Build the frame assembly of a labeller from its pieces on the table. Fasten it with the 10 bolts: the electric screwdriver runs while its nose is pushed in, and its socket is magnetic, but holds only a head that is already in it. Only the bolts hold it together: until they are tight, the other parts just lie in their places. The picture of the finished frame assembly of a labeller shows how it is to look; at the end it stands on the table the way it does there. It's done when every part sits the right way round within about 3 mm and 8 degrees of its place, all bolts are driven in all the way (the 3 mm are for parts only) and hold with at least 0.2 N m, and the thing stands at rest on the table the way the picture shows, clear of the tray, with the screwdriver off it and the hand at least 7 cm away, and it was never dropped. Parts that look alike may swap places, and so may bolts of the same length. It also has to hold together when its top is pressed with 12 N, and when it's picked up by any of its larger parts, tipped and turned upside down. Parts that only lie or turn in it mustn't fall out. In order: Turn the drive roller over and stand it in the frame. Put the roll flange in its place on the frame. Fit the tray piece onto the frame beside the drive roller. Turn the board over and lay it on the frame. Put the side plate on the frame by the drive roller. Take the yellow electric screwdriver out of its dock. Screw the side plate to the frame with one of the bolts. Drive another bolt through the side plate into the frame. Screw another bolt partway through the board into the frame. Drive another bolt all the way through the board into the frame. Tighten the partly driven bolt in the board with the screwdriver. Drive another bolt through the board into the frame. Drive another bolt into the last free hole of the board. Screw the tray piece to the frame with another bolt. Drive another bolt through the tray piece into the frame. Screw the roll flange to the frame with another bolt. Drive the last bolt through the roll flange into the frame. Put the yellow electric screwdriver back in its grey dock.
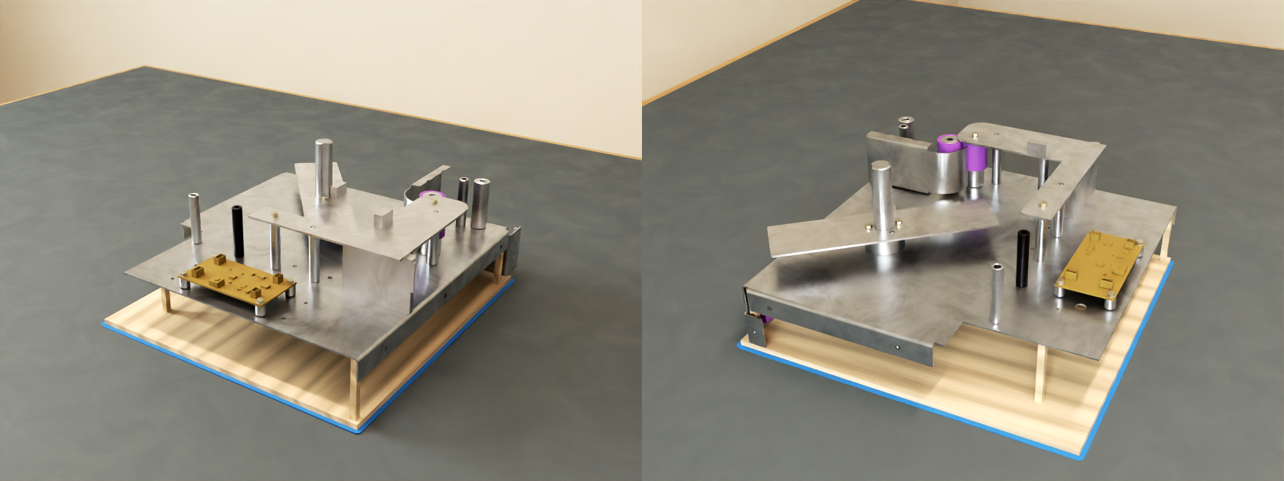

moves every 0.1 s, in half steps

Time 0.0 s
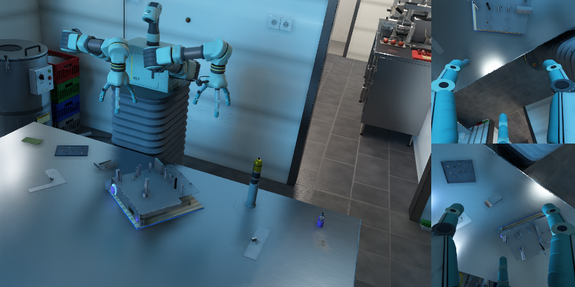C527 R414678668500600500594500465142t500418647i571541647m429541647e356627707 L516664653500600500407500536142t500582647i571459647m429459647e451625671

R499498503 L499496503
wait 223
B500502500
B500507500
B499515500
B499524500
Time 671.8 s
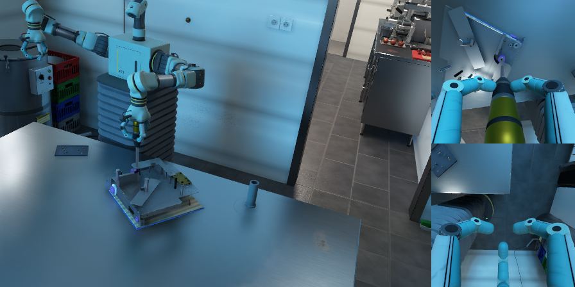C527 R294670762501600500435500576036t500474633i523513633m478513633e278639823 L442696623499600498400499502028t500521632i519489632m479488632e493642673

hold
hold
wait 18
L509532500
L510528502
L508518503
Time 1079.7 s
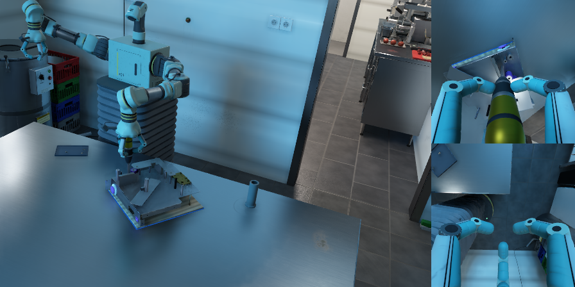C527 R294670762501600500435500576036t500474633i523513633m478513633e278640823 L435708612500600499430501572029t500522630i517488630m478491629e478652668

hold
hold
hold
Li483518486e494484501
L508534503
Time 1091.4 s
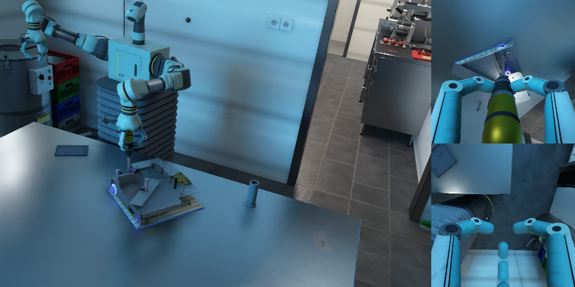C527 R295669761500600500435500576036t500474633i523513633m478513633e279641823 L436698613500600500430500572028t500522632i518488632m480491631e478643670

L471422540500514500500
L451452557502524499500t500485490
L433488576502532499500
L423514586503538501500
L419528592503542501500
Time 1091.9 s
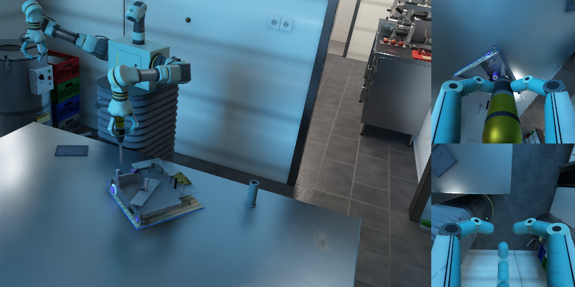C527 R294670761501600500435500576036t500474633i523513633m478513633e279641823 L424693626500600501446500584028t500522632i518488632m480492631e478637671

L419532595503542501500m520510484
L417532596503542501500
L417532596504542503500i477513481m520511484
L416530594504542503500
L417532596504542503500
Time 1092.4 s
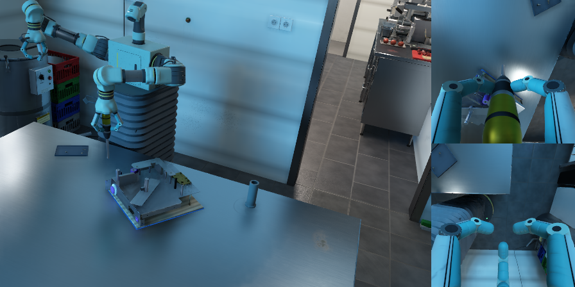C527 R294670761501600500435500576036t500474633i523513633m478513633e279641823 L406700645500600503475498597028t500522632i518487632m479492631e473640670

L419532595502542504500
L419534595502542504500
L419534595502542504500
L419534595504542503500
L419534595504542503500
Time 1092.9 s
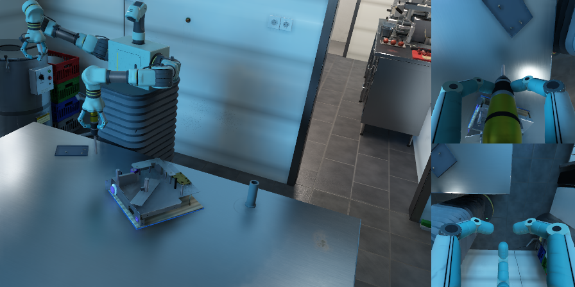C527 R294670761501600500435500576036t500474633i523513633m478513633e279641823 L388708665500600504505496600028t500522632i517487632m479492631e460643668

L419532595502542504500
L422530593502540504500
L429528585502538504500
L447522566501530502500
L464514544501520502500
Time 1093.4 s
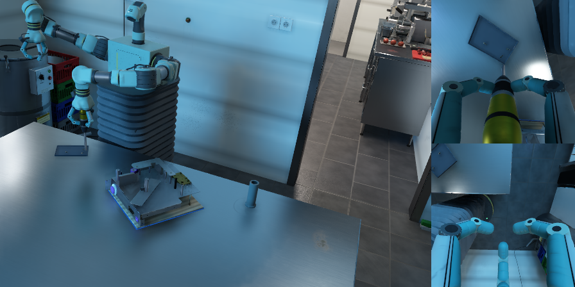C527 R294670762501600500435500576036t500474633i523513633m478513633e279641823 L373714681500600505530495595028t500522632i517487632m479492631e443647669

L483504524t500485491
hold
L502496504
L503496501
hold
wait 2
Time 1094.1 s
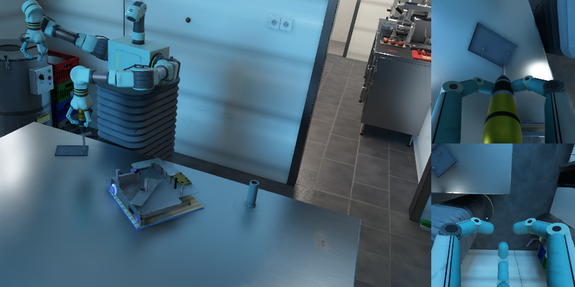C527 R294670761501600500435500576036t500474633i523513633m478513633e279641823 L371716684500600505534495594028t500522632i517487632m479493631e440648670

hold
Lm521511484
hold
hold
Li478514480
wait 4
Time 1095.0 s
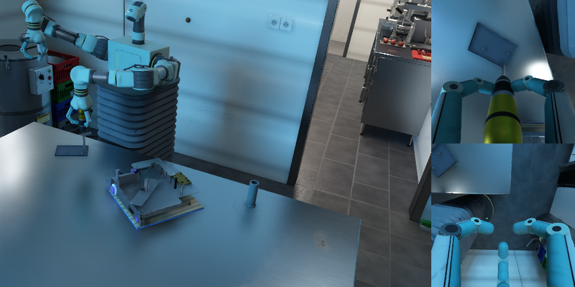C527 R294670761501600500435500576036t500474633i523513633m478513633e279641823 L371716684500600505534495594028t500522632i517487632m478493631e440648670

hold
hold
hold
hold
hold
hold
hold
Lm522510483
hold
hold
hold
hold
Lt500485491
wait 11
Lt500485492i478515479
hold
hold
hold
hold
hold
hold
hold
Le498524496
Le499544494
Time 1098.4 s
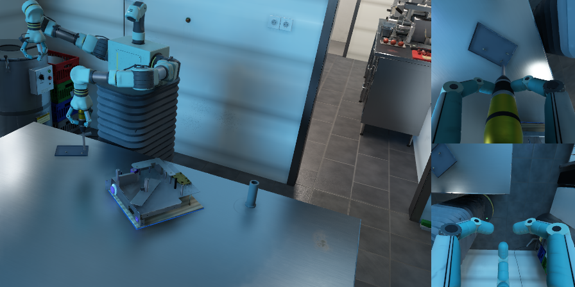C527 R294670762501600500435500576036t500474633i523513633m478513633e279640823 L371716684500600505534495594028t500522632i517487632m478493631e440648670

Le499558494
Le497560495
Le496554497
hold
hold
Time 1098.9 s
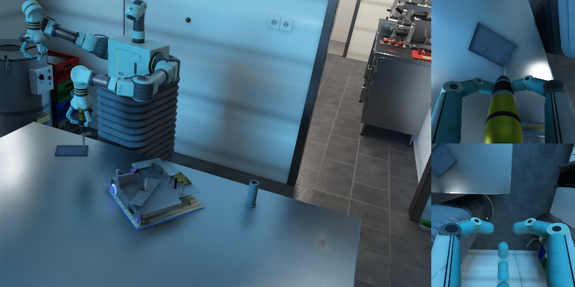C527 R294670761501600500435500576036t500474633i523513633m478513633e278640823 L371716684499600505534495594028t500522632i517487632m478493631e441659668

hold
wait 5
Lt500486492
L501496502
L499500503498500501500
L497502504
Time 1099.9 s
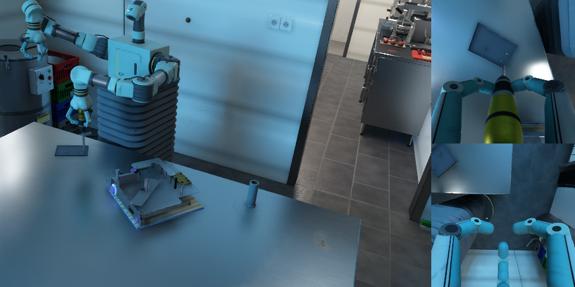C527 R294670761501600500435500576036t500474633i523513633m478513633e278640823 L370716684499600505534496594028t500522632i517487632m478493631e440660668

L496506505
L496506505496500502500
L496508505
L496506505
L495506507499500503500
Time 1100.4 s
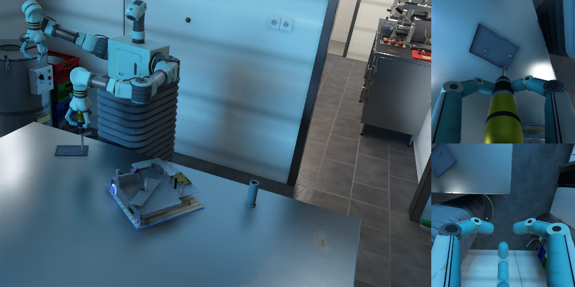C527 R294670761501600500435500576036t500474633i523513633m478513633e278640823 L369718685499600503534497594028t500522632i517487632m478493631e439661669

L494506505497500504500
L497504504
L499502503
L503502501
L504502503
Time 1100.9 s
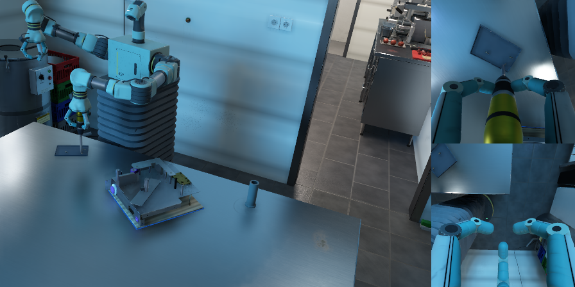C527 R294670762501600500435500576036t500474633i523513633m478513633e278640823 L368720685497600502534499594028t500522632i517487632m478493631e438662669

L504502503
L503502501
L503502501
L503504501
L503496501
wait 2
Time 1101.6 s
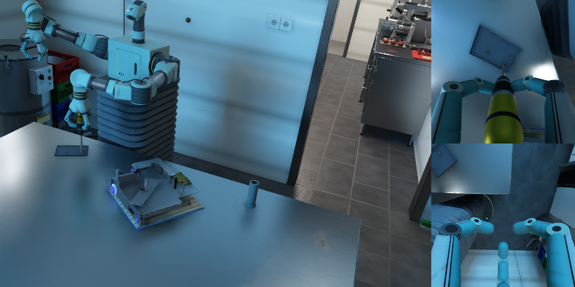C527 R294670762501600500435500576036t500474633i523513633m478513633e278640823 L368721686497600502534499594028t500522632i517487632m478493631e438663669

Li479515478
hold
hold
hold
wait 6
Lt500486493
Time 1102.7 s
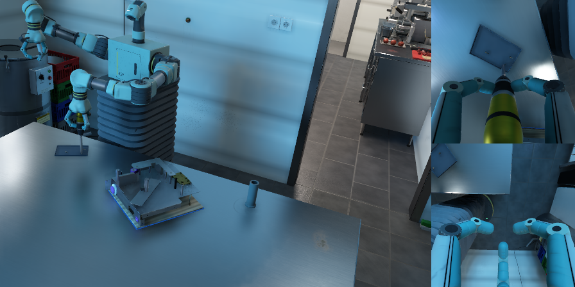C527 R294670762501600500435500576036t500474633i523513633m478513633e278640823 L368721685497600502534499594028t500523632i517487632m478493631e438663669

hold
hold
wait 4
Li478516478
hold
hold
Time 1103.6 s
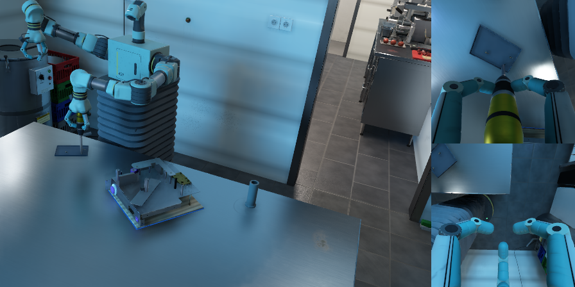C527 R294670762501600500435500576036t500474633i523513633m478513633e278640823 L368721685497600502534499594028t500523632i517487632m478493631e438663669

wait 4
L504498503500492500500
L505498502500468500500
L508498503500440500500
L510498502500422500500
L510498502500414500500
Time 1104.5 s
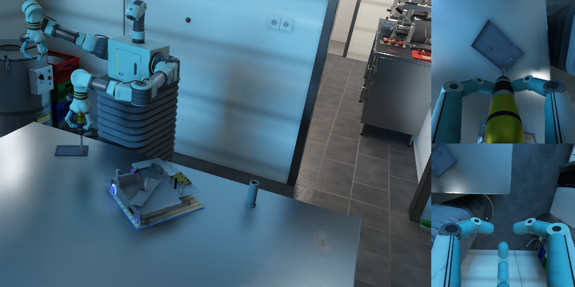C527 R294670762501600500435500576036t500474633i523513633m478513633e278640823 L368721686497600502514499599028t500523632i517488632m479493631e439665669

L509498504500412500500e501530502
L509498504500412500500i478515478m521510483
L507498505500412500500
L507498505500414500500
L505498506500414500500
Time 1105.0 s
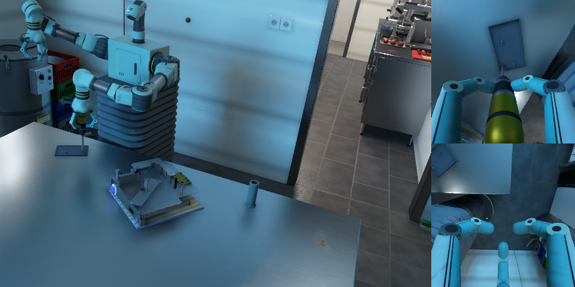C527 R294670762501600500435500576036t500474633i523513633m478513633e278640823 L370721686496600500447498585028t500523632i517488632m478493631e440670669

L506498508500414500500
L506498508500412500500e492528506
L505498506500412500500
L504498507500412500500e491514505
L502498508500414500500
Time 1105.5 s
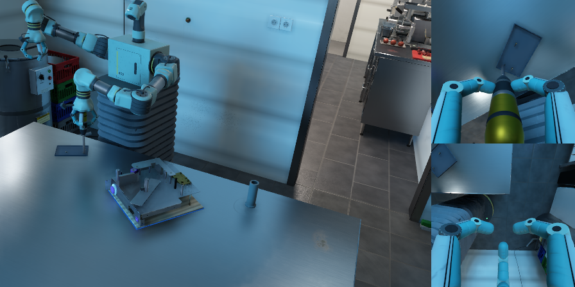C527 R294670762501600500435500576036t500474633i523513633m478513633e278640823 L370721687497600498409498542028t500523632i517488632m478494631e439674670

L502498508500414500500e489496501
L500498509500422500500
L493498508500446500500
L482498509
L468498512
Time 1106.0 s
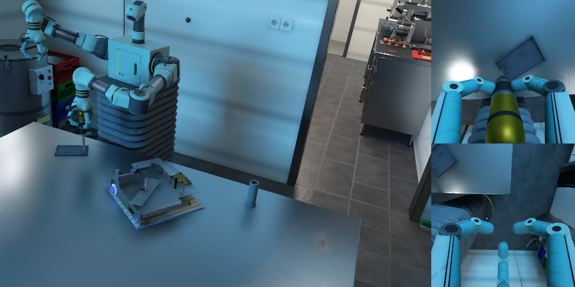C527 R294670762501600500435500576036t500474633i523513633m478513633e278640823 L370721689499600497401499490028t500523633i517488631m478494631e436674671

L458498515e456488512
L452498516t500485492
L452498516
L451496514i479515479
L451496514
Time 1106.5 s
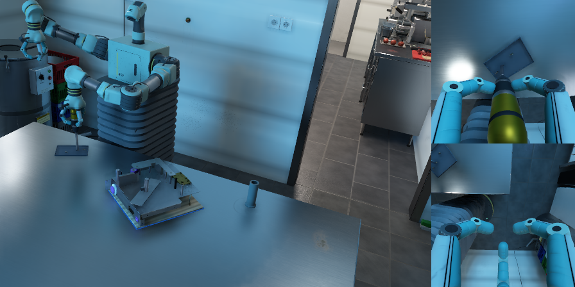C527 R294670762501600500435500576036t500474633i523513633m478513633e279640823 L359721692500600497401499488028t500523633i517488631m478494631e426672674

L451496514
L452496516
L452496516
L452496516
L452496516
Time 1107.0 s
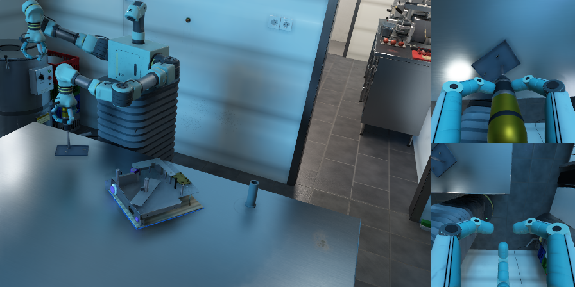C527 R294670762501600500435500576036t500474633i523513633m478513633e279640823 L348721695499600497401499488028t500523633i517488631m478494631e416671678

L454496515
L462496513
L471498509499506503500i479516479
L485498506501528502500
L495498503501552502500t500485491
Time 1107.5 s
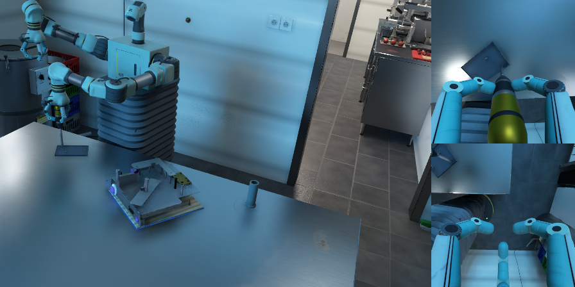C527 R294670762501600500435500576036t500474633i523513633m478513633e279640823 L340721697499600497400499493028t500523633i517488631m478494631e409670683

L502498504500568500500
L503498501498572501500
L503498501500574500500
L503496501500572500500
L499496503501564502500
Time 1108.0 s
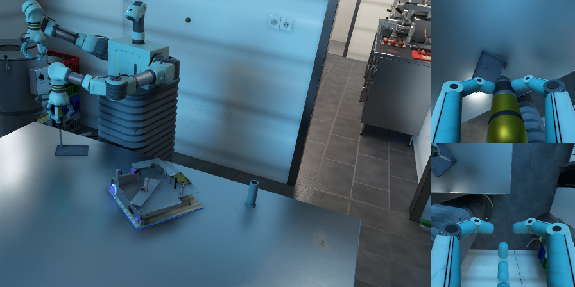C527 R294670762501600500435500576036t500474633i523513633m478513633e279640823 L340721697498600498410499543028t500523633i517488631m478494631e410666682

L496496505501552502500
L491496505501540502500
L489496506500532500500e485502510
L490496507
L493496508
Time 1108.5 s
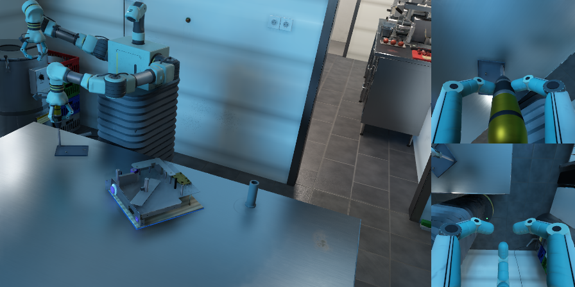C527 R294670762501600500435500576036t500474633i523513633m478513633e279641823 L338721698497600499426499567028t500523633i517488631m478494631e408665683

Lm522508484
Lt500484491
L503494501
L504492500501502502500
L506486499501504502500
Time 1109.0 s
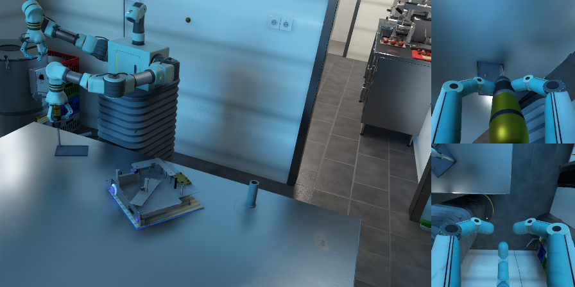C527 R294670761501600500435500576036t500474633i523513633m478513633e279641823 L337721699497600499427499569028t500523633i517488631m478494631e407664683

L512480498501508502500m521509484
L524476494501518506500
L540478490500524513500
L560486485501526529500
L577498482505520545500
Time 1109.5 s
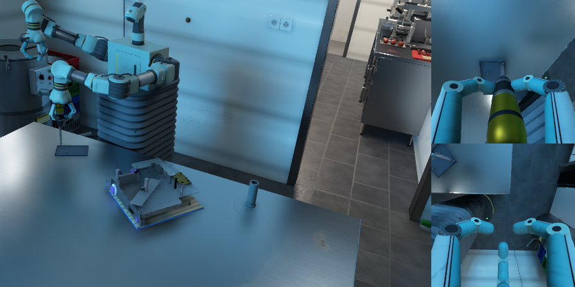C527 R294670762501600500435500576036t500474633i523513633m478513633e279641823 L342718697490599500437494577028t500523633i517488631m478494631e416664678

L590512482507512557500t500484490
L595524484510506567500e696628460
L595534487511502569500
L592542490512500570500
L587552490510500571500
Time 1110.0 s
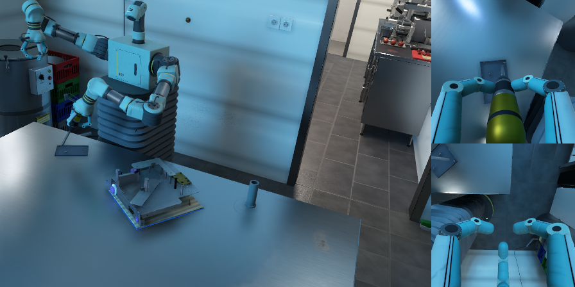C527 R295669761500600500435500576036t500474633i523513633m478513633e278640823 L357722694451587507450466579028t500523633i517488631m478494631e456689671

L581558491509500570500
L571560492510500567500e679618600
L561558495509500561500
L544546497507500548500i479516480
L529532496504498534500
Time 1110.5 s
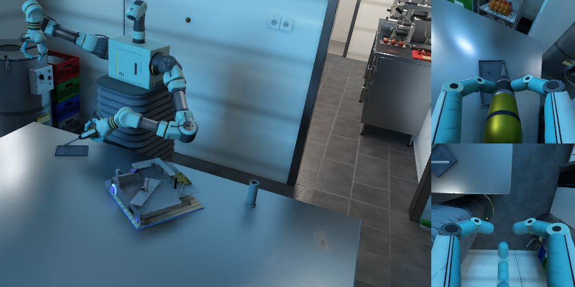C527 R295670761501600500435500576036t500474633i523513633m478513633e278640823 L372735692415551513474439575028t500523633i517489631m478494631e492712689

L514514497i479515480
L506504499500500509500
L503498501499500503500
hold
Li479514480
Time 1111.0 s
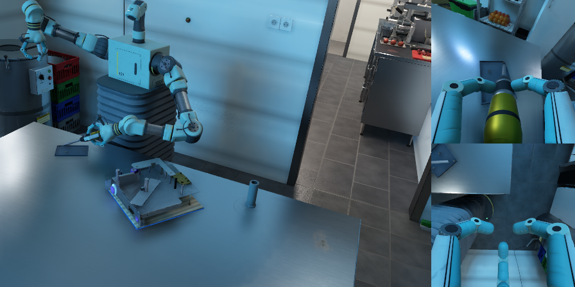C527 R294670761501600500435500576036t500474633i523513633m478513633e278640823 L374737692411544512479437575028t500523633i517489631m478494631e496714692

L501496502
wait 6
Li478514480
hold
hold
hold
hold
hold
Li478513480
hold
hold
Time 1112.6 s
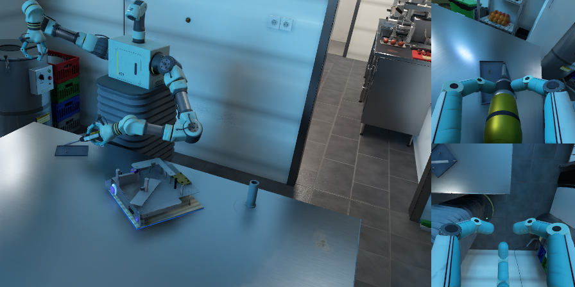C527 R294670761501600500435500576036t500474633i523513633m478513633e278640823 L374737692411544512479437575028t500523633i517488631m478494631e496714692

hold
Li479514481
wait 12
Li479513481
hold
hold
hold
hold
hold
hold
hold
hold
L501498502
L499500503m522508484
L496504502499500498500
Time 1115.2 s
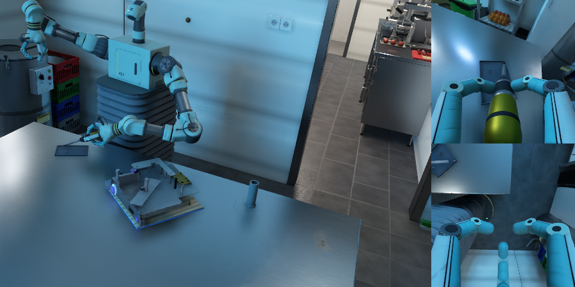C527 R294670761501600500435500576036t500474633i523513633m478513633e278640823 L374737692411544512479437575028t500522633i517488631m478494631e496714692

L495508503
L493508504
L494506505t500485490
L494504505
L496502505m523508484
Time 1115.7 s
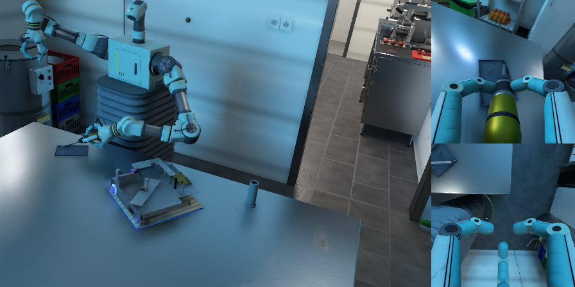C527 R294670761501600500435500576036t500474633i523513633m478513633e278640823 L372739692411545512479437575028t500522632i517488631m478494631e494716692

L494500505
L494498505
L495496507
L497496506
hold
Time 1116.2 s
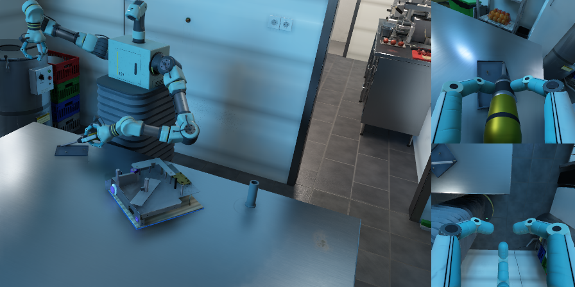C527 R294670761501600500435500576036t500474633i523513633m478513633e278640823 L370739693411545512479437575028t500522632i517488631m478494631e493717693

Li479513482
hold
hold
Lm523508483
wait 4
L500496500
L498496501
L496496500
hold
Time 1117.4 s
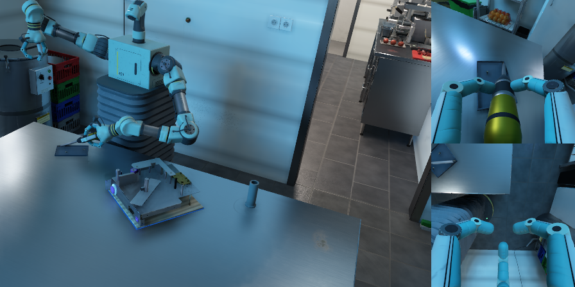C527 R294670761501600500435500576036t500474633i523513633m478513633e278640823 L370739693411545512479437575028t500522632i517488631m477494631e492717693

L498496501
L498496501
L496496502
L496496500
L496496500
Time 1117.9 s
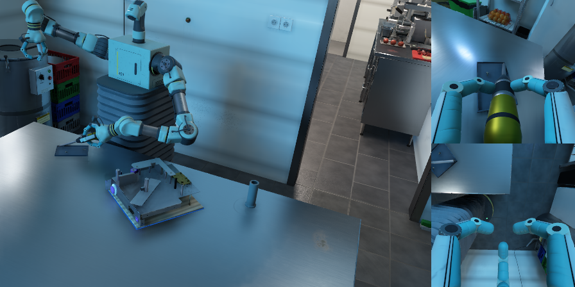C527 R294670761501600500435500576036t500474633i523513633m478513633e278640823 L369739693411545512479437575028t500522632i517488631m477494631e491717692

L503496501i479513483
hold
hold
L502496504m524508483
hold
hold
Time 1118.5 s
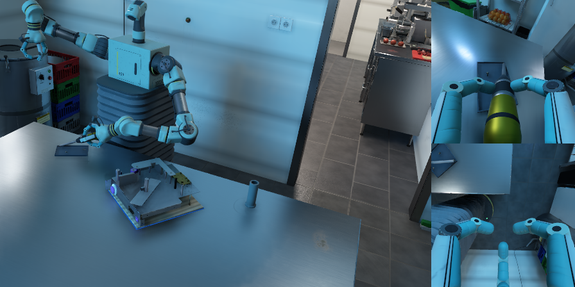C527 R294670761501600500435500576036t500474633i523513633m478513633e278640823 L369739693411545512478437575028t500522632i517487631m477494631e491717692

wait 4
L501496502
L499496503497502499500
L499496503486508503500
L499496503472514503500m524507482
L501498502463520506500
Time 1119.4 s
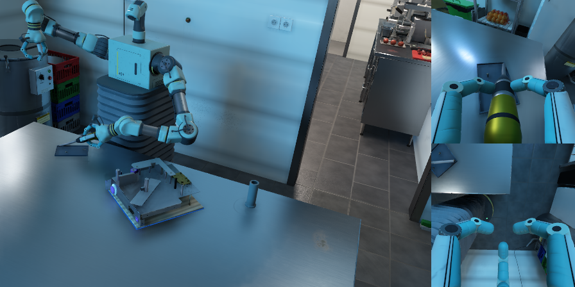C527 R295670761501600500435500576036t500474633i523513633m478513633e278640823 L369739693411545512483444581028t500522632i517487631m478494631e491717692

L501496502458522506500
L501498502458524506500
L501498502458524506500
L501498502458524506500
L499498503458524506500
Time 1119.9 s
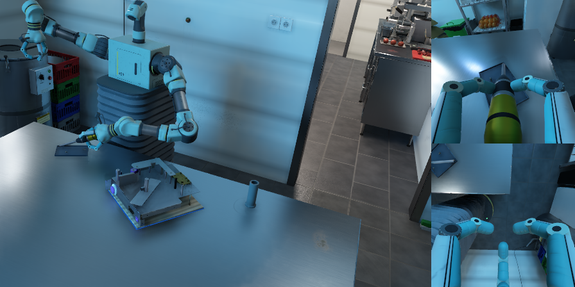C527 R294670761501600500435500576036t500474633i523513633m478513633e278640823 L369739693411544513498469595028t500522632i517487631m478494631e492713689

L499496503458524506500
L499496503458524506500i479513484
L500498504458522506500
L502498504458522506500
L500498504458524506500
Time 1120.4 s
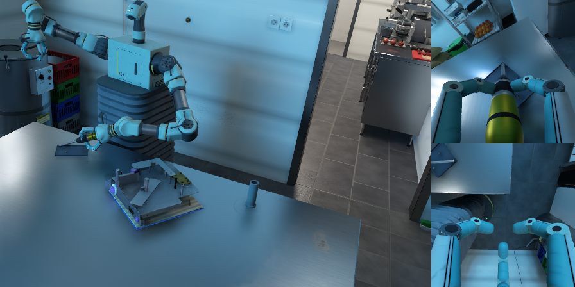C527 R294670761501600500435500576036t500474633i523513633m478513633e278640823 L369739693411544514515500599028t500522632i517488631m478494631e491709686

L499496503458524506500
L499498503458524506500
L502498504457524504500
L500498504457524504500
L499496503457524504500
